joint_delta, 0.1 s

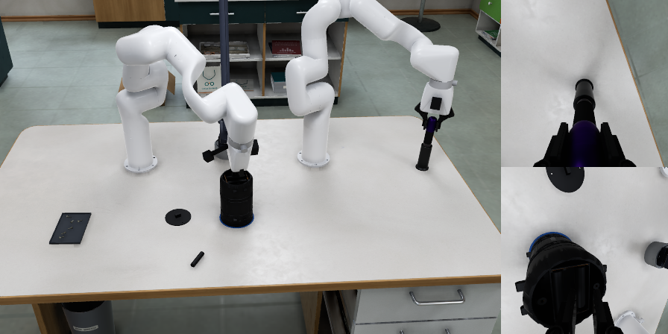R joints 36 21 5 93 11 86 119, 398 22 198, -39 -7 -92, -90 -15 40, 18. L joints -32 -13 -44 133 -11 56 -95, 142 731 190, 0 0 -100, 42 91 0, 35. Camera 1772 -24 1119, -83 5 -56, 6 100 0

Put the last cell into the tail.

R488510496448487537467510 L500500500500500500500465
